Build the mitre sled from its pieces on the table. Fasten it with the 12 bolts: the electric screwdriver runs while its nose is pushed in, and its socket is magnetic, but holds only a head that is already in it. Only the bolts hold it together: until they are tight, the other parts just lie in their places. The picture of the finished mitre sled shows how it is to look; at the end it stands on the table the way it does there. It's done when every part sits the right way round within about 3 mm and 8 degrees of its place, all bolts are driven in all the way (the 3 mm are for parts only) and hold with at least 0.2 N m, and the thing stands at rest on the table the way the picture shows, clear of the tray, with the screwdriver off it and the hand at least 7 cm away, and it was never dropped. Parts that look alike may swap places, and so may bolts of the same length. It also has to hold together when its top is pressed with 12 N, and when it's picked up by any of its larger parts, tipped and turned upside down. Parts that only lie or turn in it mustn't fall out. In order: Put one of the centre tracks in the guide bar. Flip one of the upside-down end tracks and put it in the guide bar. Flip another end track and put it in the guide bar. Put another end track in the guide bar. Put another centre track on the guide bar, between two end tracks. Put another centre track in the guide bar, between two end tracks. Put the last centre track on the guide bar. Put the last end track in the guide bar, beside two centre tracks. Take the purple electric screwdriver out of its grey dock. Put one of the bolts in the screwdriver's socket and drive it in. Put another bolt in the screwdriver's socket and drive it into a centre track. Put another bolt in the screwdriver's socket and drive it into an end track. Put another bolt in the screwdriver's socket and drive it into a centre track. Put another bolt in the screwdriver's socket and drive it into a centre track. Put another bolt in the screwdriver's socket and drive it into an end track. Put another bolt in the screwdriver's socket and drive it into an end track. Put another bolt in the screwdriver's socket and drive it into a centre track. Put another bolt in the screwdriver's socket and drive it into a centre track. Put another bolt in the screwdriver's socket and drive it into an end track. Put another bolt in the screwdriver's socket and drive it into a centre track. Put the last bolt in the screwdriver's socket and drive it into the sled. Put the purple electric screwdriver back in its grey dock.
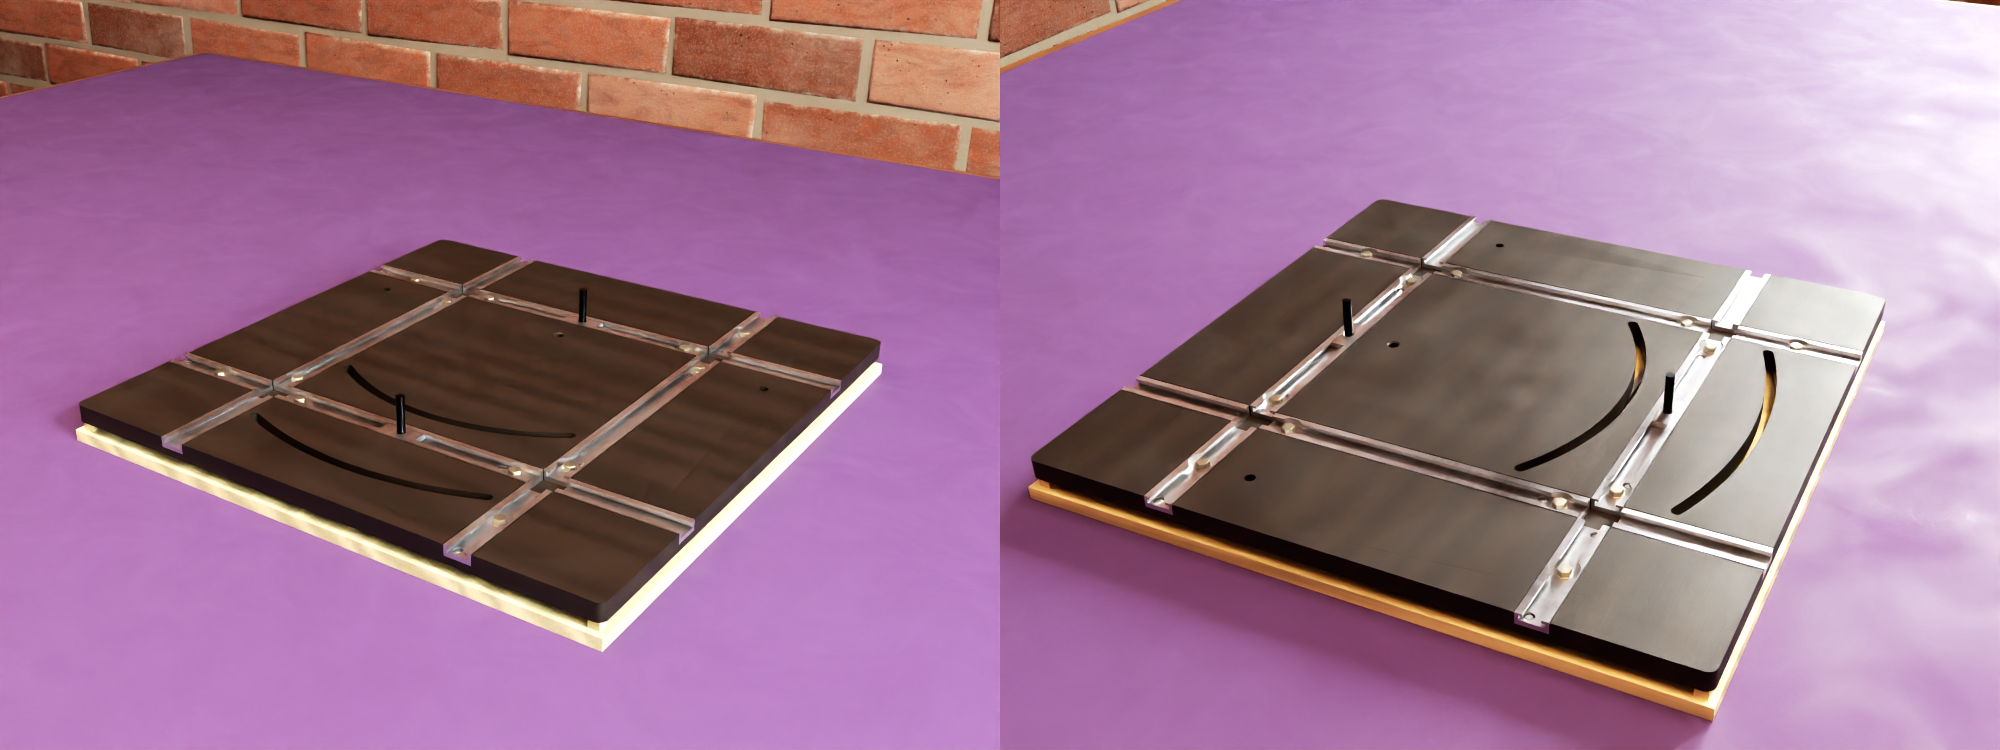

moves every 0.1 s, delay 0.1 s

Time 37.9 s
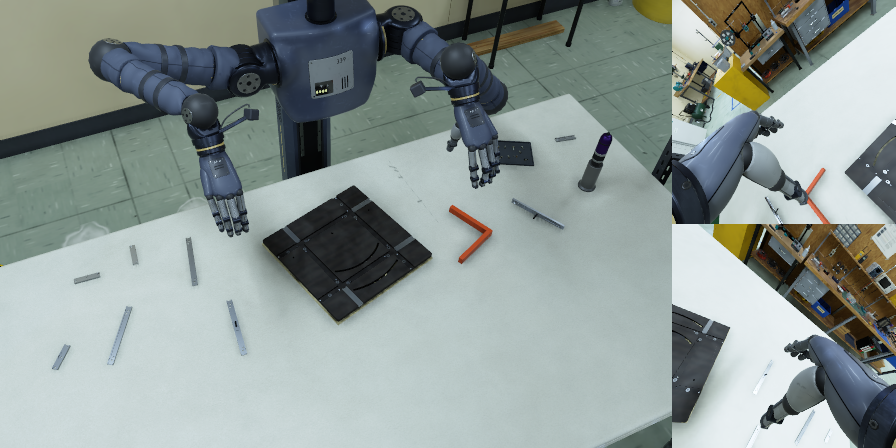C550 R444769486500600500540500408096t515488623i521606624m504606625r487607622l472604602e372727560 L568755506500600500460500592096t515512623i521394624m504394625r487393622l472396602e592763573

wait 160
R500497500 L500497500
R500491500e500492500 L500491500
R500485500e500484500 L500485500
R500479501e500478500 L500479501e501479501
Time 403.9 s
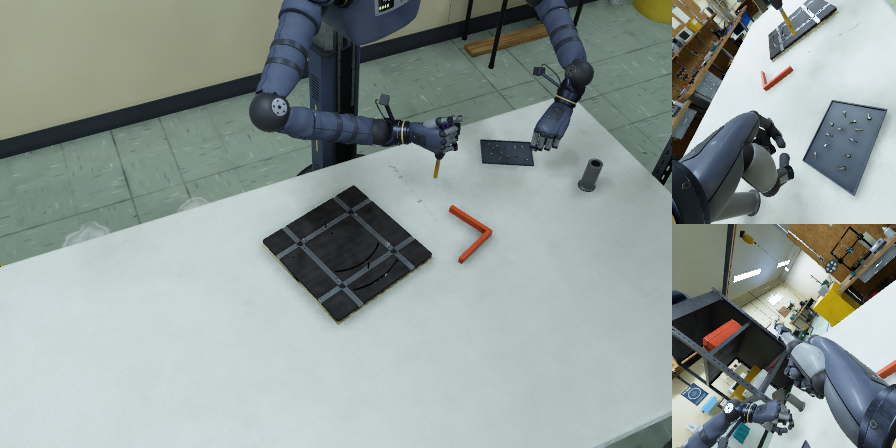C550 R578775564591488541539485409000t566595580i522537571m505532563r489530562l471543573e461751544 L640822591500600500561501579001t517465606i518441608m506457574r490459565l479461559e644757684

L490507505499510502500
L486509507498514502500t500501501i499498501m500500502r500500502l500500501
L483510507499517502500m500500502r500500502l500500502
L481510507499517502500m500500502r500500502
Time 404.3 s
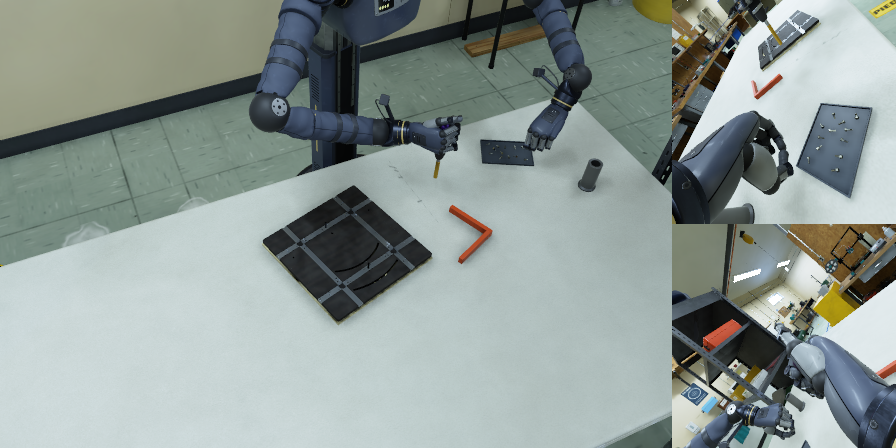C550 R578775564591488541539485409000t566595580i522537571m505532563r489530562l471543573e461751544 L635826593497600498573503568000t518462605i519444606m506457573r490460564l479461558e642760682

L481511507499517502500m500500501r500500501l500500501
L483511508498517502500
L483511508498517502500
L484511508499516502500
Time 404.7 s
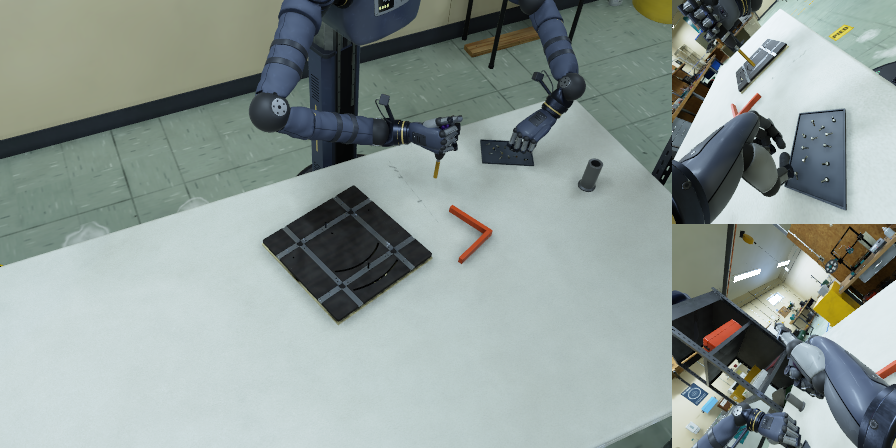C550 R578775564591488541539485409000t566595580i522537571m505532563r489530562l471543573e461751544 L627830596494600497588507546000t518464606i518442607m506457574r490460566l479461559e640763679

L486513506500514502500
L489513504500510502500
L494511503500506501500
L498507502
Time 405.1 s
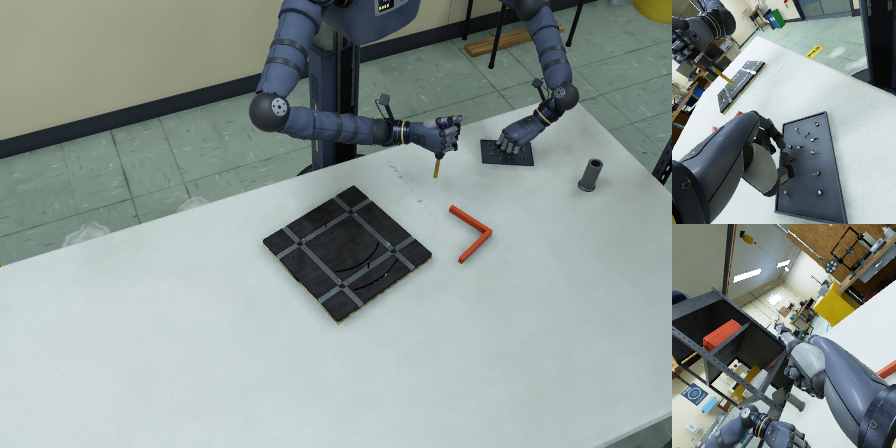C550 R578775564591488541539485409000t566595580i522537571m505532563r489530562l471543573e461751544 L622836598490600498595510529000t518464606i518442607m506457574r490459566l479461559e638766676

L499503501
hold
L500500500
hold
hold
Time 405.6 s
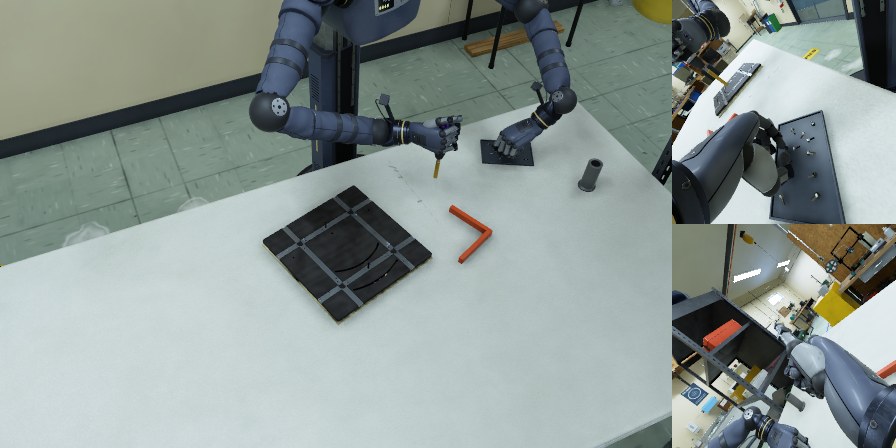C550 R578775564591488541539485409000t566595580i522537571m505532563r489530562l471543573e461751544 L622837598490600498595510529000t518464606i518442607m506457574r490459566l479461559e638766675

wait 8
L499501502
L497502505
L495503508499500500500
L494504509
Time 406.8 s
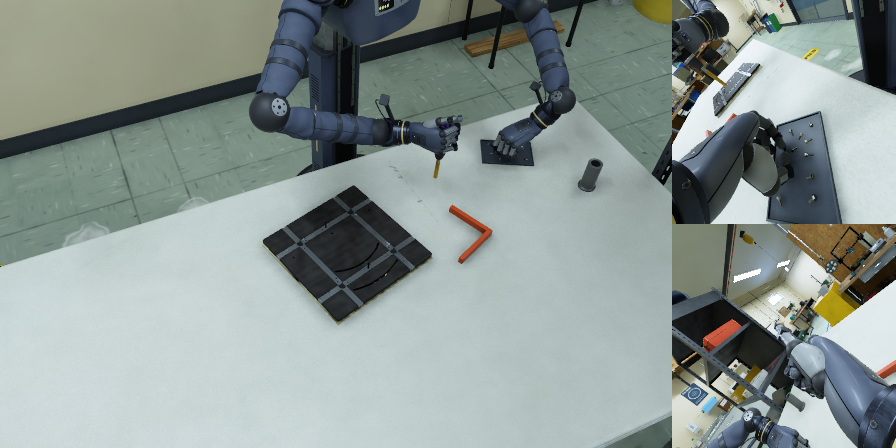C550 R578775564591488541539485409000t566595580i522537571m505532563r489530562l471543573e461751544 L620838600490600497595510529000t518464606i518442607m506457574r490459566l479461559e638767678

L496506507
L498506504
L499505502
L499504500
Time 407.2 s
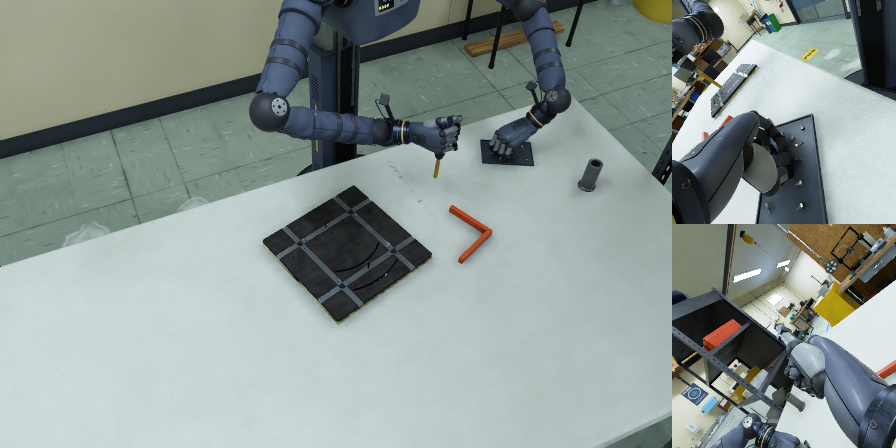C550 R578775564591488541539485409000t566595580i522537571m505532563r489530562l471543573e461751544 L619841602490599497595510529000t518464606i518442607m506457574r490459566l479461559e638767679

hold
hold
hold
hold
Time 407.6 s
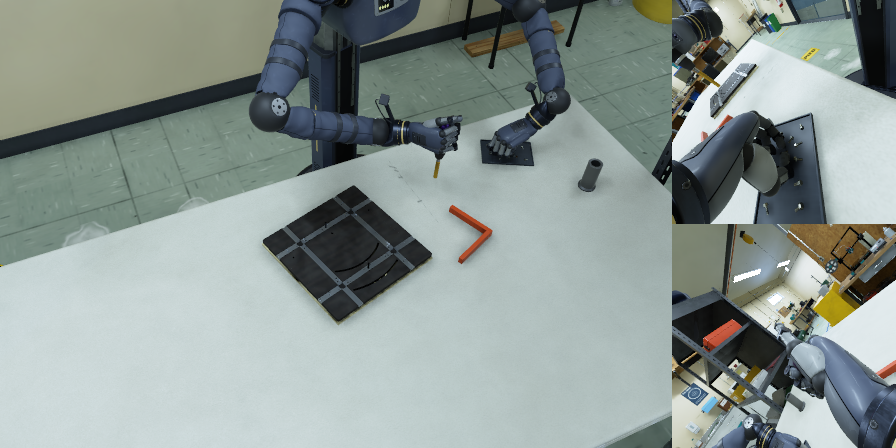C550 R578775564591488541539485409000t566595580i522537571m505532563r489530562l471543573e461751544 L619841602490600497595510529000t518464606i518442607m506457574r490459566l479461559e637768679

Lt500499501i500501501
Lt500496501i501504501
Li501505500
Lt500496500i501506499
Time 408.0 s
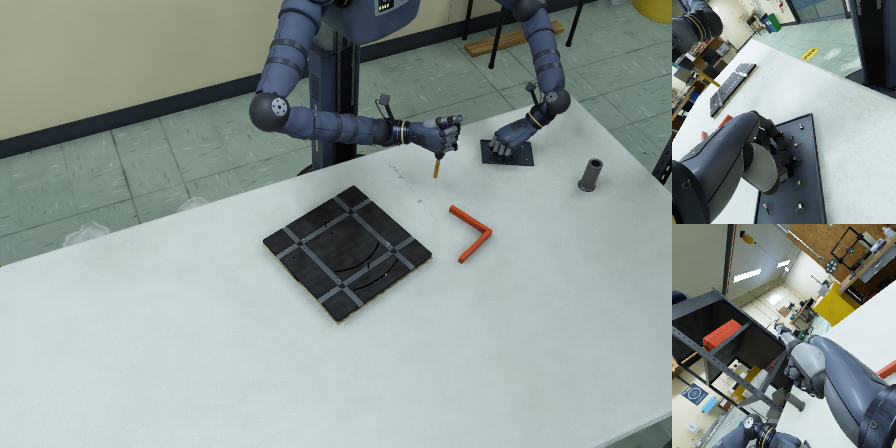C550 R578775564591488541539485409000t566595580i522537571m505532563r489530562l471543573e461751544 L619841602491600497595510529000t518461606i519445608m506457574r490459566l479461559e637768679

Lt500497500
Lt500501499i500501499
Lt500498498i500503498m500500498r500500498l500500499
Lm500500497r500500497l501500497
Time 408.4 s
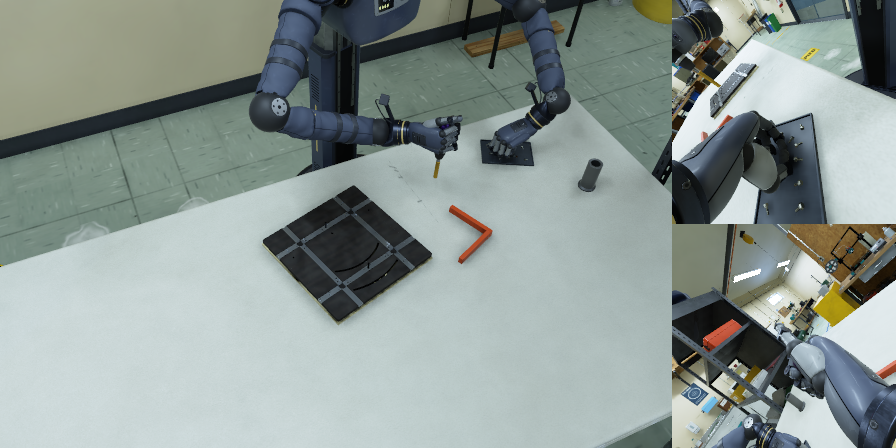C550 R578775564591488541539485409000t566595580i522537571m505532563r489530562l471543573e461751544 L619841602490600497595510529000t518460606i519447608m506457574r490459566l479461559e637768679

Lt500497498m500500497
Lm500500497r500500497
L500496500t500497499m500500497r500500497l500500498
L501491500t500498499m500500497l500500498
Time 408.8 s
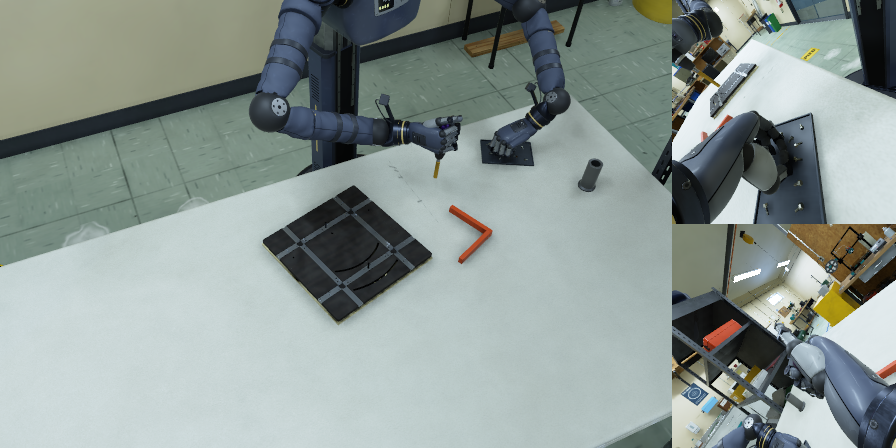C550 R578775564591488541539485409000t566595580i522537571m505532563r489530562l471543573e461751544 L619841602490600497595510528000t518460606i519447608m507456570r490460562l479461556e638768679

L501490500m500500497r500499497l500499498
hold
Ll500499499
Li500502499
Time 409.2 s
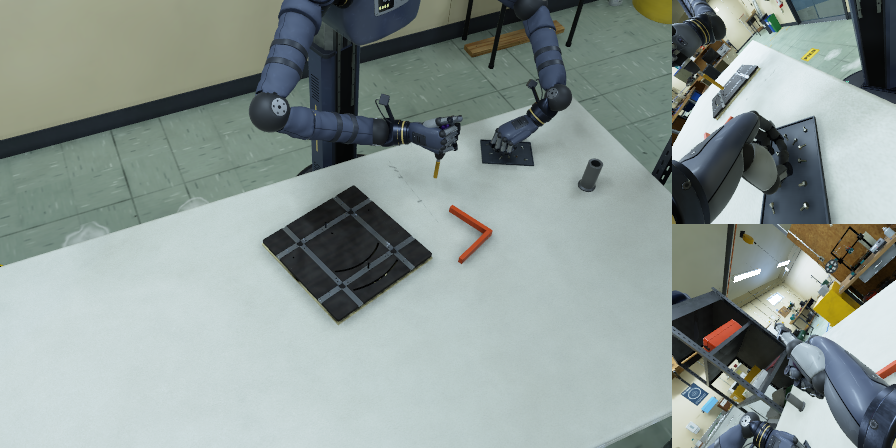C550 R578775564591488541539485409000t566595580i522537571m505532563r489530562l471543573e461751544 L619838602491600497595510529000t518460606i519447608m507456567r490459559l479460554e638767680

Lr500500501
Ll500500501
Lm500500501
hold
L500499501499501500500
L500497501497502500500
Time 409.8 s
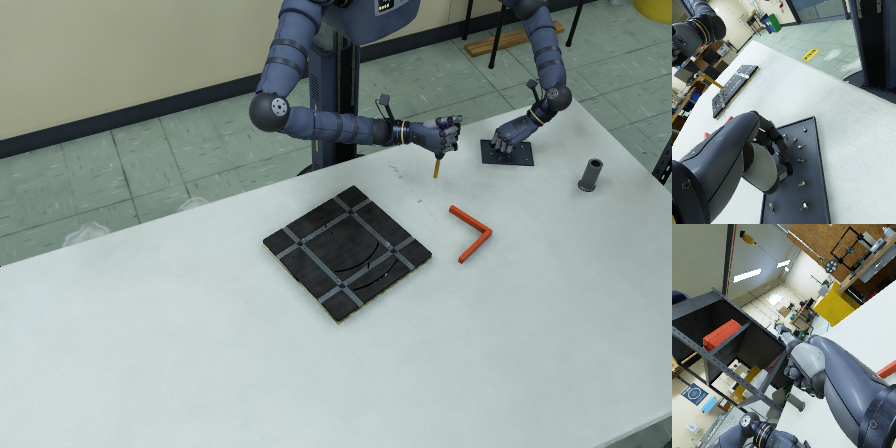C550 R578775564591488541539485409000t566595580i522537571m505532563r489530562l471543573e461751544 L619838602490599497595510528000t518460606i519447608m507457568r490459560l479460555e638766680

R501500500 L500495501494503501500
R505500500502500500500 L501494502490504501500
R511501500505500500500 L501493503487505501500
R520502501510499500500 L502492504485506501500
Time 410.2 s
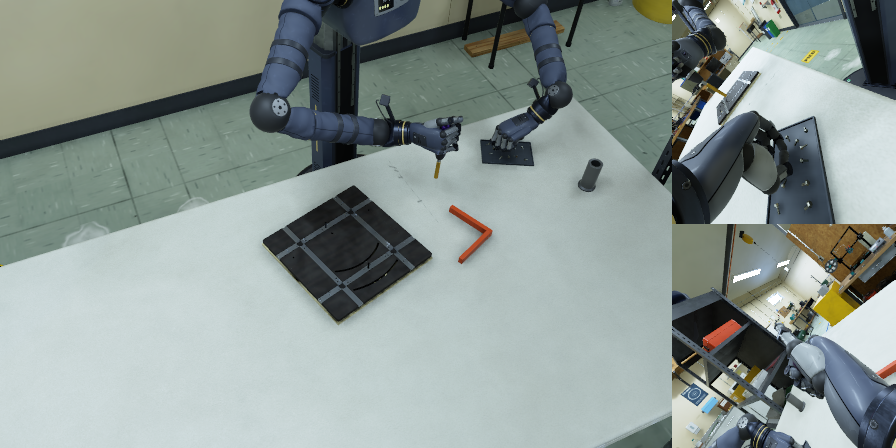C550 R580776564591487540539487409000t566595580i522537571m505532563r489530562l471543573e463752544 L619836602489598486597514522000t518460606i519447608m507457568r490459560l479460555e639767685

R528503501513499500500 L502493504483506501500t500499500
R534505502515499500500 L504495504482505500500
R539507504517499500500e537513501 L503497504483505500500
R544508508517499500500 L502498503483504499500
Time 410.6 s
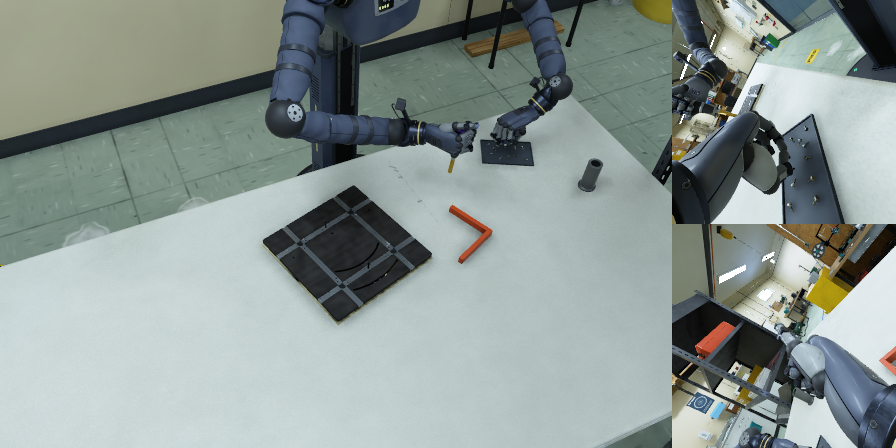C550 R592777565590478538540506409000t566595580i522537571m505532563r489530562l471543573e476758544 L621833603487592463598518510000t518460606i519447608m507457568r490459560l479460555e638768693

R547509511516499500500m500501496 L502498503483504499500
R547510512514499501500e544516510 L502499503483503498500
R546509514512499501500r500501497 L502501503483502497500
R546509517510500500500e545513516 L501502503483501496500
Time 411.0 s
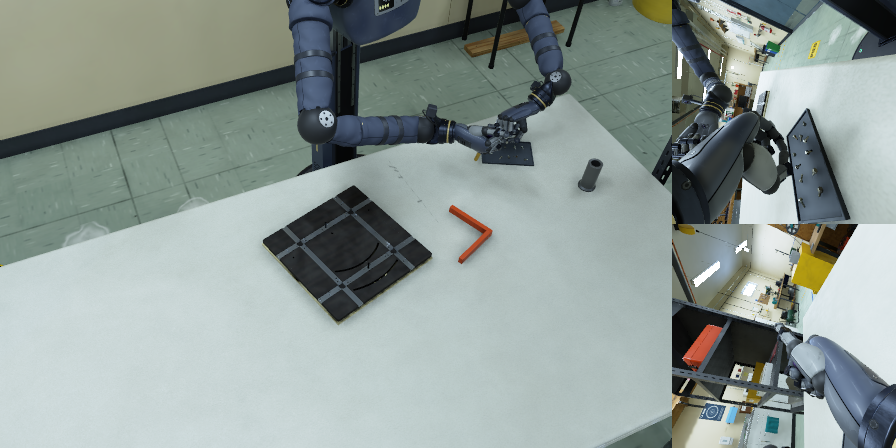C550 R613781569589469534543526413000t566595580i522537571m505531563r489530562l471543573e495765549 L621832603487580442599516500000t518460606i519447608m507457568r490459560l479460555e636770701

R545509520508500501500 L501503503483500496500
R542509521505500501500 L502505504483499495500
R535510521503500501500m500501496e536509521 L502507503484499494500
R524510519502500501500 L502507503485498494500
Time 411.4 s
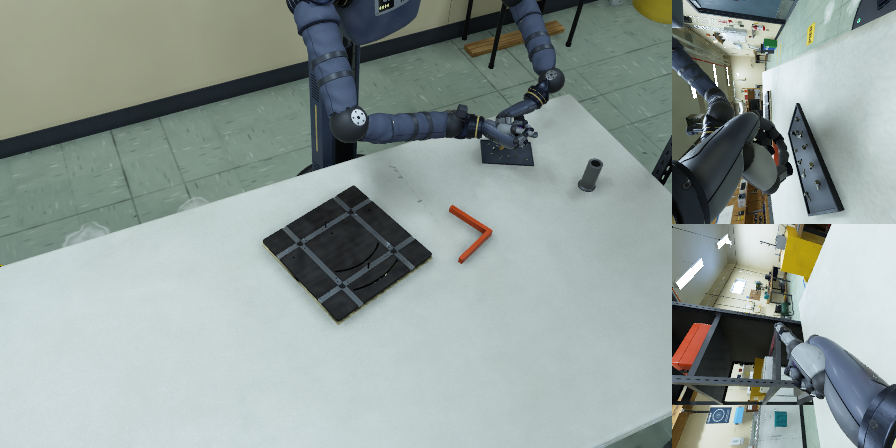C550 R631785578588465531544535417000t566595580i522537571m505531563r489530561l471543573e512771558 L623833604492564423600508497000t518460606i519447608m507457568r490459560l479460555e632773708

R514511515 L501506502488498494500t500498499
R506512511 L500504502492498495500
R501511509 L500502500495499497500
R499508506
